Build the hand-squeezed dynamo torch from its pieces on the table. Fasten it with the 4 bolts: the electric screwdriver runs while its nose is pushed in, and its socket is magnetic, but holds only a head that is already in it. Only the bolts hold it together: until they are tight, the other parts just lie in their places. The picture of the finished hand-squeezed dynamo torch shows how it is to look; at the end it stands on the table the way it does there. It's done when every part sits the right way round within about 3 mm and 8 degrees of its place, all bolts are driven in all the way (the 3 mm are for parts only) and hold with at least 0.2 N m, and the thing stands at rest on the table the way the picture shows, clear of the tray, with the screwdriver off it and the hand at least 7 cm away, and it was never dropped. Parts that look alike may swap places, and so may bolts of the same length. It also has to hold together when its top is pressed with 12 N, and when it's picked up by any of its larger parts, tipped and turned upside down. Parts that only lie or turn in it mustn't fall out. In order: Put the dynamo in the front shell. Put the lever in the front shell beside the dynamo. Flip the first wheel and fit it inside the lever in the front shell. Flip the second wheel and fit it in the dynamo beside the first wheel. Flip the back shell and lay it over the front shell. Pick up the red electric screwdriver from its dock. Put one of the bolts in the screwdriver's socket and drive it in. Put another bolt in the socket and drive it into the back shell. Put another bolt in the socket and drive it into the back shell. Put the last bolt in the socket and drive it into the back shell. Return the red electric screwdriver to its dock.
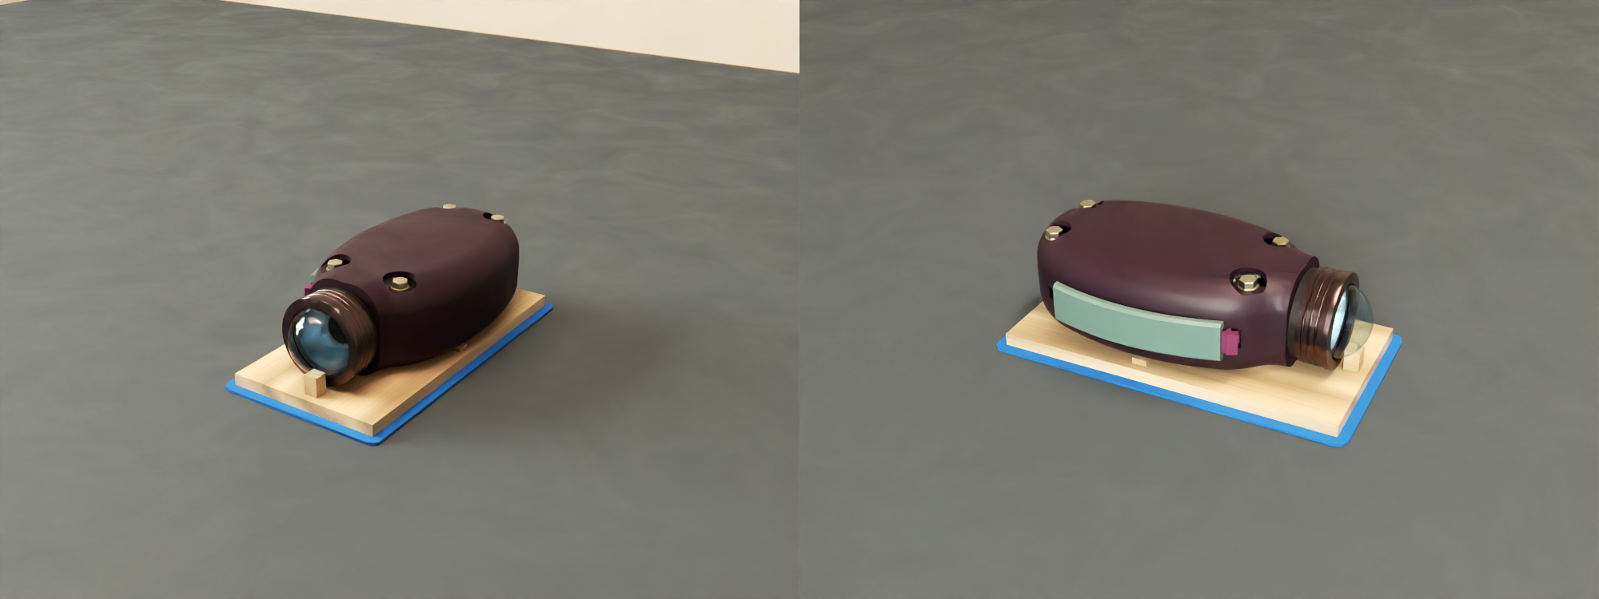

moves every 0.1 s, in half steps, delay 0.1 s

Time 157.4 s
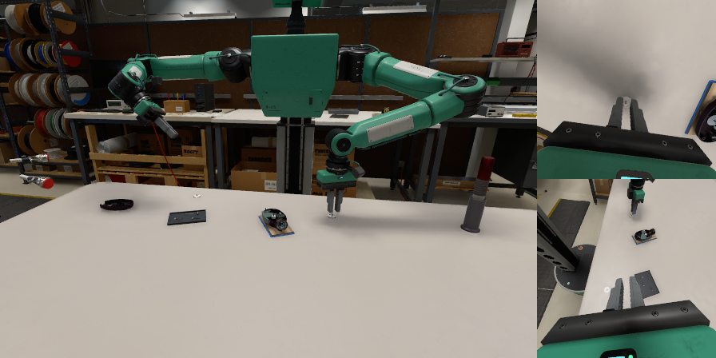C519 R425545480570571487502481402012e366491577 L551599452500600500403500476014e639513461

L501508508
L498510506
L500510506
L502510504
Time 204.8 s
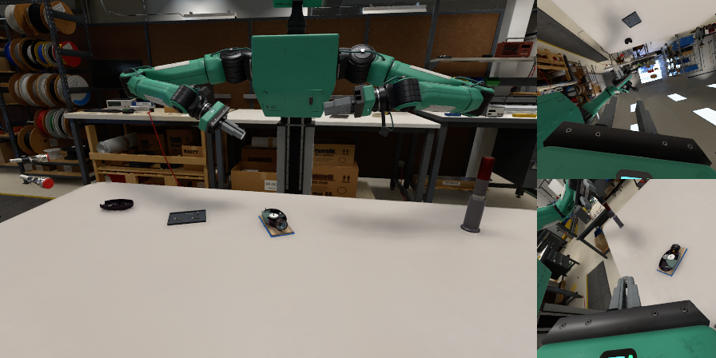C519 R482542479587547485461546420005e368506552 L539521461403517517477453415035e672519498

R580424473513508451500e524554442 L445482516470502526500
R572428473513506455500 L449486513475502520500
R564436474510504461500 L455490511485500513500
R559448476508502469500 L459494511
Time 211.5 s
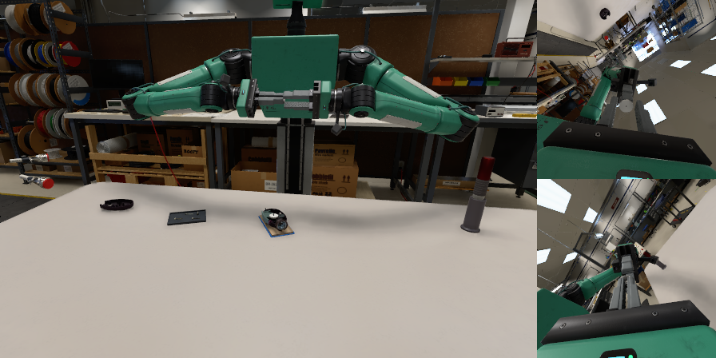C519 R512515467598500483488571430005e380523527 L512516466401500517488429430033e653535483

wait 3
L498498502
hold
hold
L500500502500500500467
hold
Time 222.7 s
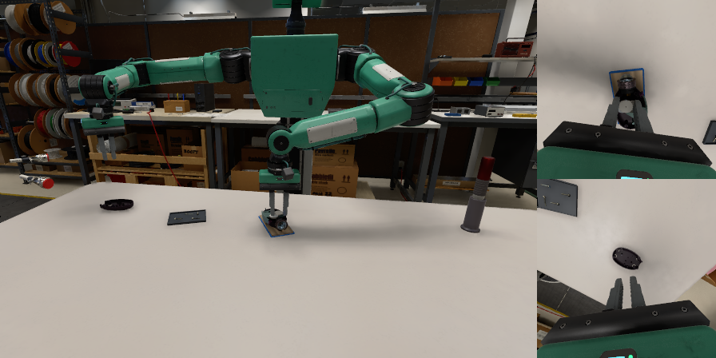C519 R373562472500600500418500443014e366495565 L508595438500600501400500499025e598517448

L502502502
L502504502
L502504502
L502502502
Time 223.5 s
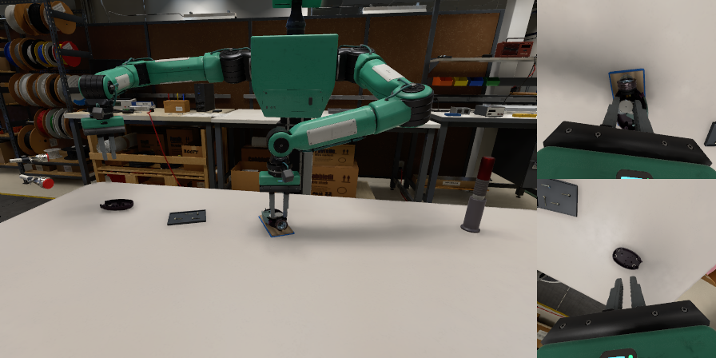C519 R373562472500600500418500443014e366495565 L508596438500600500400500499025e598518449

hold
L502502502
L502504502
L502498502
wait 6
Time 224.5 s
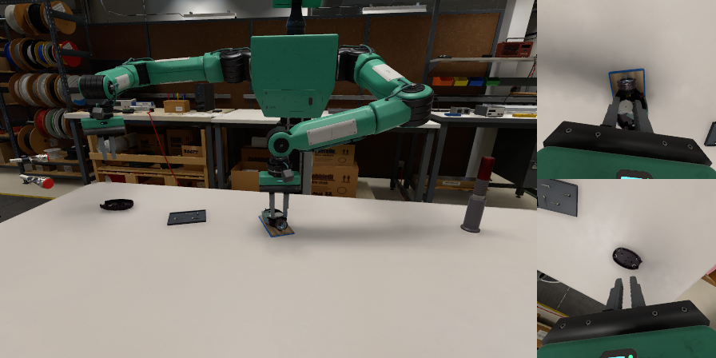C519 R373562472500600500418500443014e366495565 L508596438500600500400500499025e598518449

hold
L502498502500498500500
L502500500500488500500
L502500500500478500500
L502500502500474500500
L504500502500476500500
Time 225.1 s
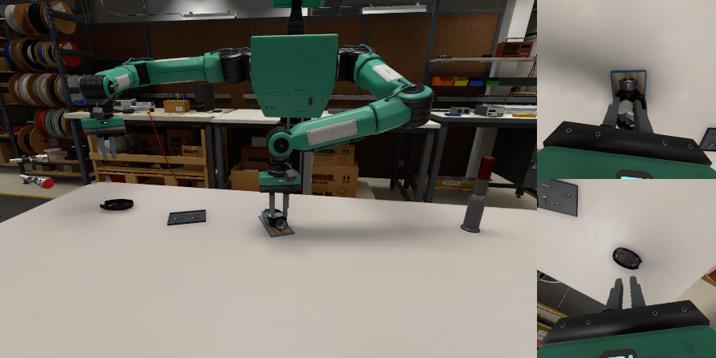C519 R373562473500600500418500443014e366495565 L508596438500600501401500488025e598518449

L504500502500476500500
L504500502500474500500
L502500502500474500500
L502500502500474500500
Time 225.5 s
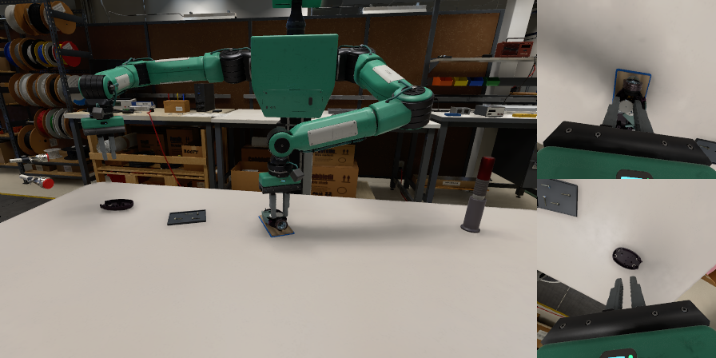C519 R373562472500600500418500443014e366495565 L508596438500600501405501470025e598520449

L502500502498476500500
L502500502498476500500
L502500502500476500500
L502498502500474500500
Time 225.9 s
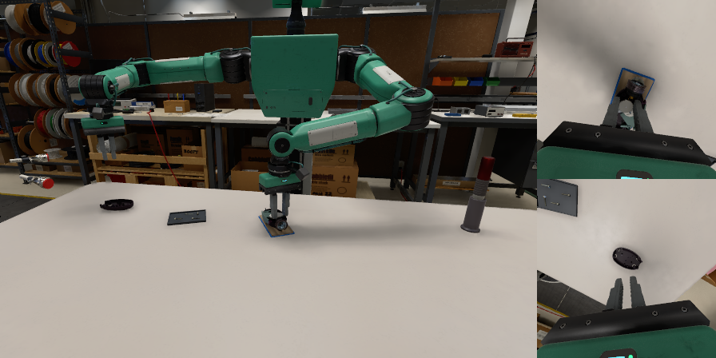C519 R373562472500600500418500443014e366495565 L508596438501600500410501456025e598521450

L502498502500474500500
L502498502500478502500
L502498502500488502500
hold
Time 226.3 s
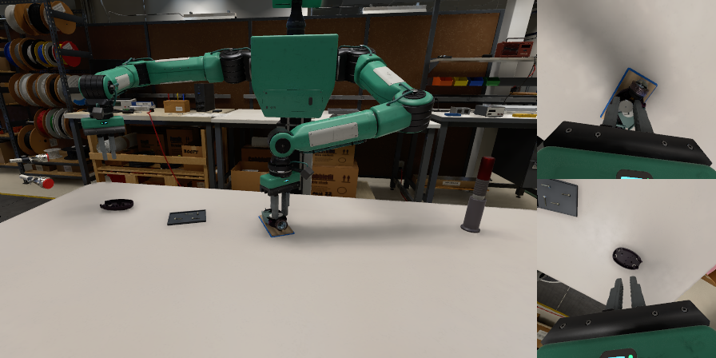C519 R373562472500600500418500443014e366495565 L509596438500600501420500439025e599522450

hold
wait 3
L502500500500504500500
L500500500500512500500
L500500500498520500500
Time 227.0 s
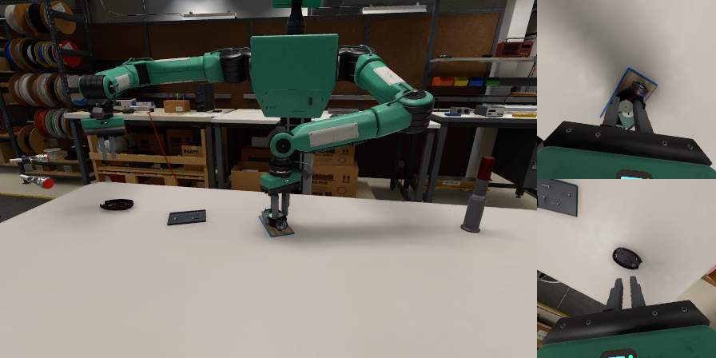C519 R373562472500600500418500443014e366495565 L509597438500600501419501441025e599522450

L500500500498526500500
L500500500500526500500
L500500500500524500500
L500500500500524502500
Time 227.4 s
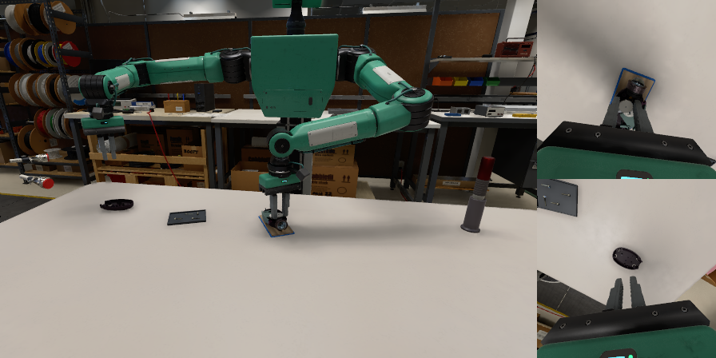C519 R373562472500600500418500443014e366495565 L508597438501600501410501456025e598521450

L500500500500526502500
L500500500498524500500
L500500500498524500500
L500502500500524502500
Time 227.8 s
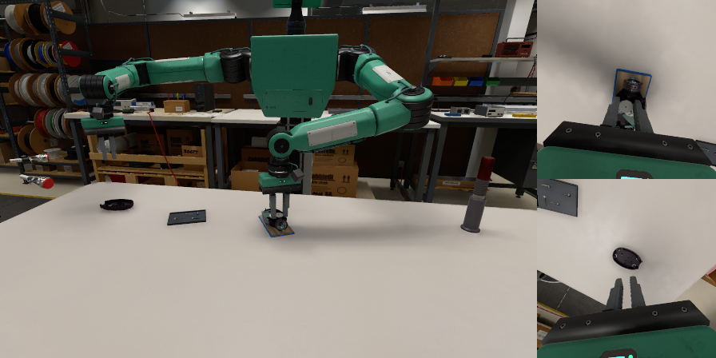C519 R373562472500600500418500443014e366495565 L508597438501600500404501473025e598520449

L500500500500526502500
L500500502500526500500
L500500502498524500500
L500500502500520500500
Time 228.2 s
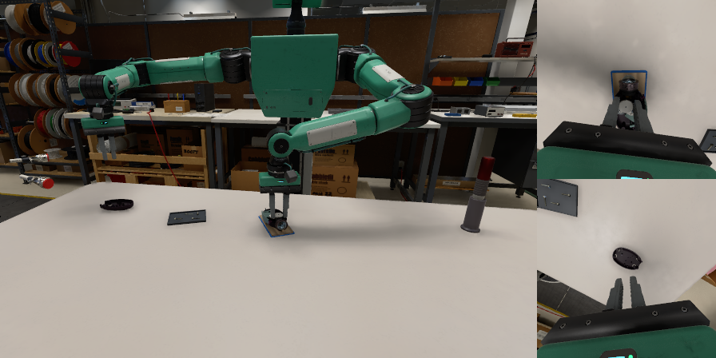C519 R373562472500600500418500443014e366495565 L508597438501600501401501489025e597519449

L502500502500512502500
hold
hold
hold
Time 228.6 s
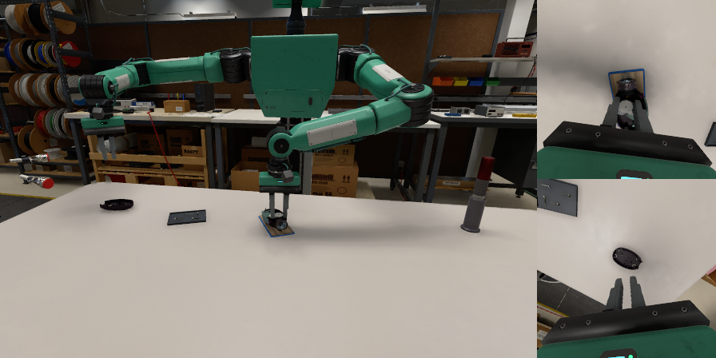C519 R373562472500600500418500443014e366495565 L508597438500600501400500499025e597518449

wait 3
L502498502
L502498502500500500514
L502498502500500500505
hold
hold
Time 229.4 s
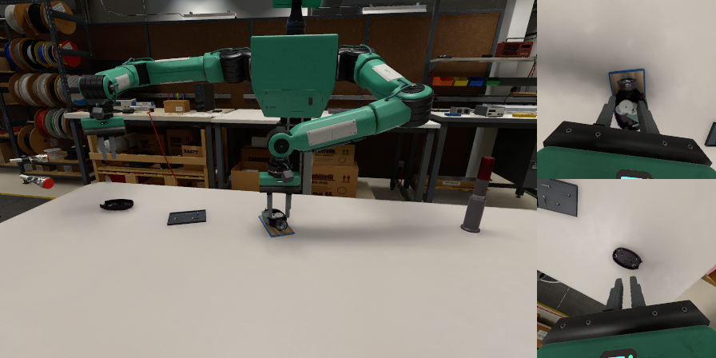C519 R373562472500600500418500443014e366495565 L508597438500600501400500499031e598518449

hold
L500498500
hold
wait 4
L502492502
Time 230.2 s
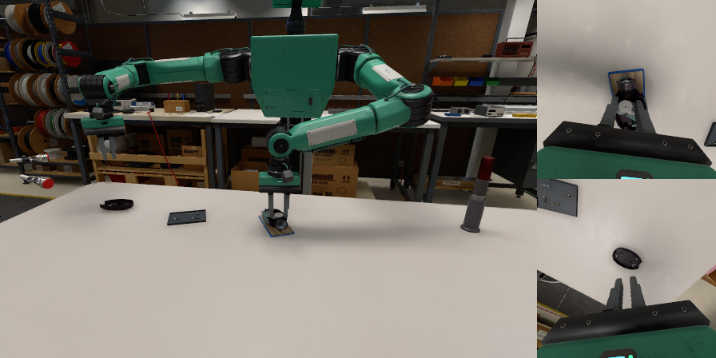C519 R373562472500600500418500443014e366495565 L508597438500600501400500499030e597518449

L502486502500498500500
L502486502500472500500
L502494504500438500478
L502498504498414500500
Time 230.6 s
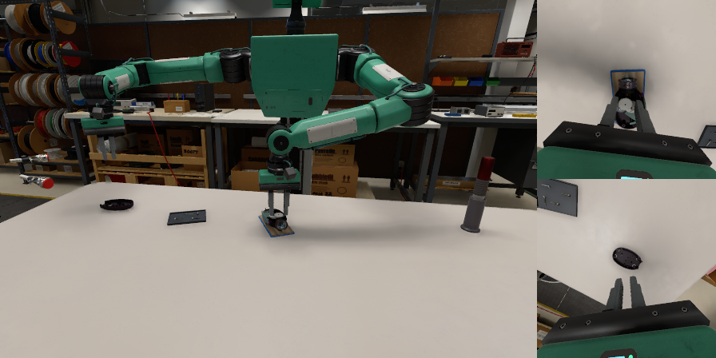C519 R373562472500600500418500443014e366495565 L508595438500600501401500485030e598517449

L502498504498408500500
L502496504500408500500
L502498504500408500500
L502500504500406500500
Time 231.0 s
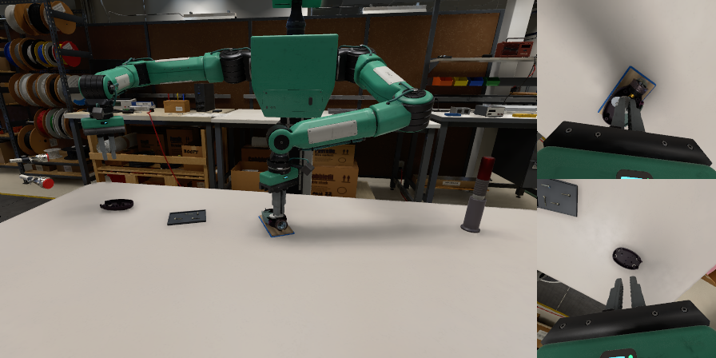C519 R373562472500600500418500443014e366495565 L508594438500600500426500433007e599521450

L502500506500408500500
L500500506500410500500
L500498504500410500500
L502498502500436500500
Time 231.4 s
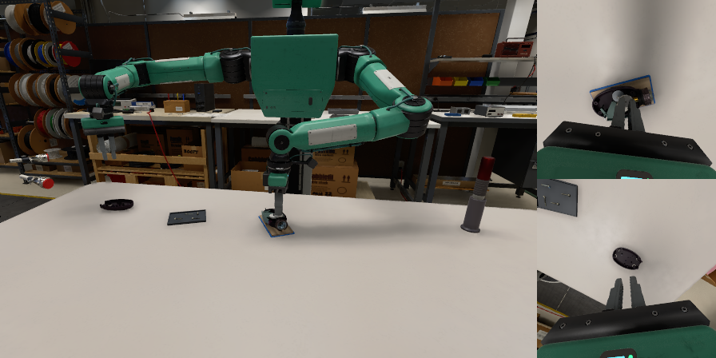C519 R373562472500600500418500443014e366495565 L508595439500600500493500400007e599526452

L502498502500472500500
hold
hold
hold
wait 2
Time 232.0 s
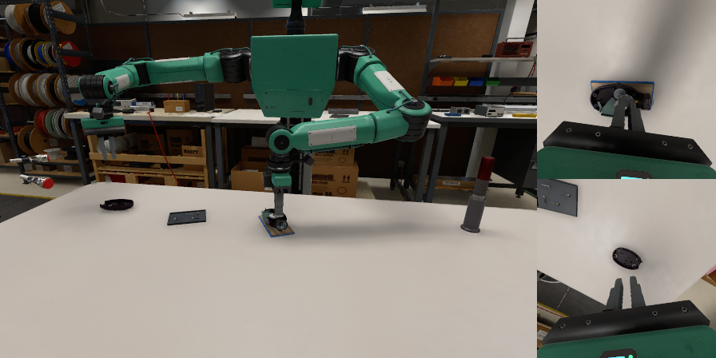C519 R373562472500600500418500443014e366495565 L508595439500600500514501401007e599528453

hold
L502500502
hold
L502502502
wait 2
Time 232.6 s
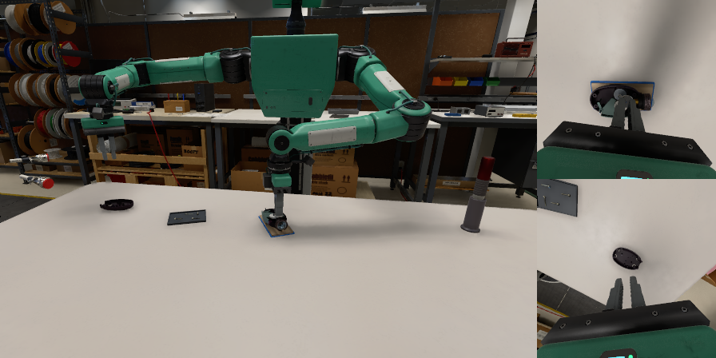C519 R373562472500600500418500443014e366495565 L508595439500600501514501401007e599528453

L502500502
L502502504
L502502502
L502502502
L502502500
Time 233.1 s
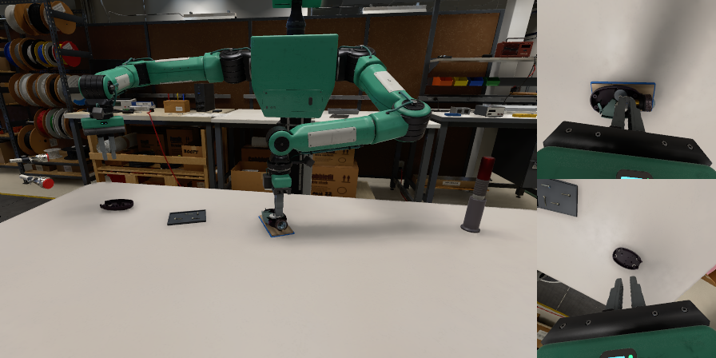C519 R373562472500600500418500443014e366495565 L508596440500600501513501401007e599529453

L502498502
L502498500
hold
hold
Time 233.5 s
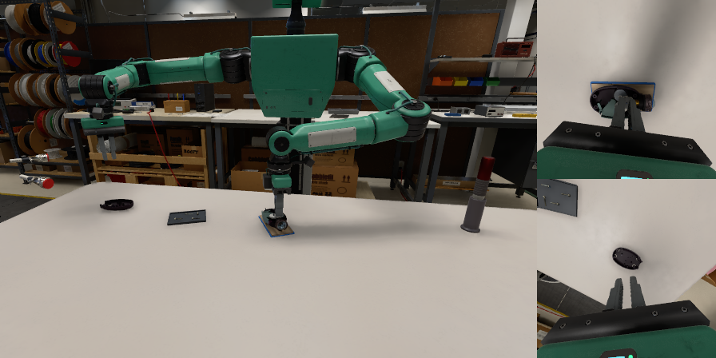C519 R373562472500600500418500443014e366495565 L508596439500600501514501401007e599529453

hold
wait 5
L502500502
L502502502498512500500
L502502502498526500500
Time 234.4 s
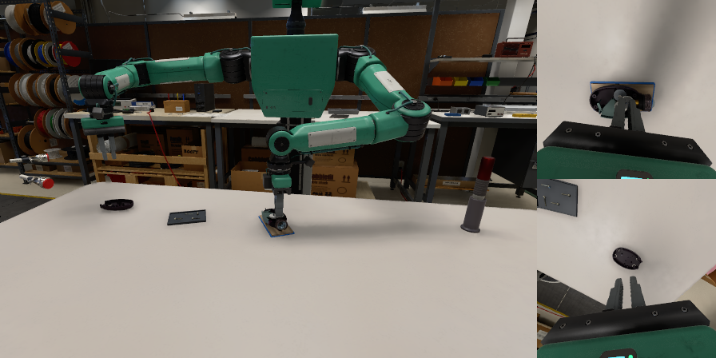C519 R373562472500600500418500443014e366495565 L508596439500600500513500401007e599529453

L502502502500534500500
L502502502500536500500
L502502502500538500500
L504502500500538500500
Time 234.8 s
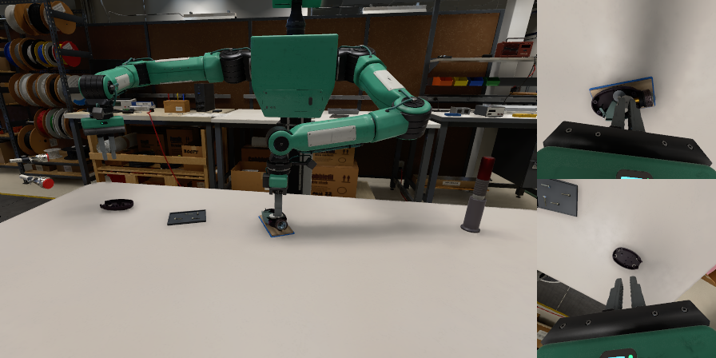C519 R373562472500600500418500443014e366495565 L507596439500600500488500401007e599527452

L504502500500538500500
L502500500500538500500
L502500502500536500500
L502500502500536500500
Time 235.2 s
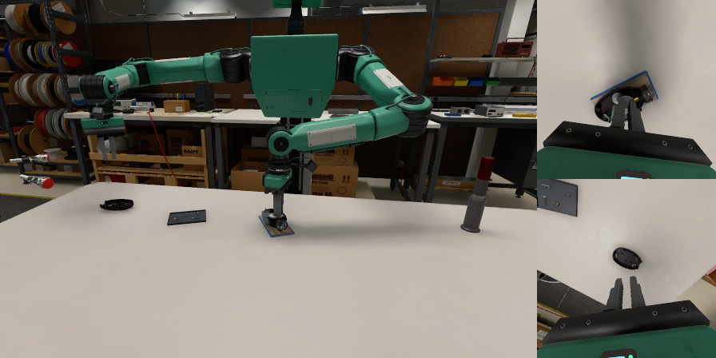C519 R373562472500600500418500443014e366495565 L508596439500600500462500408007e599525451

L502500502500536500500
L502500500500538500500
L502502500500538500500
L502500502500536500500
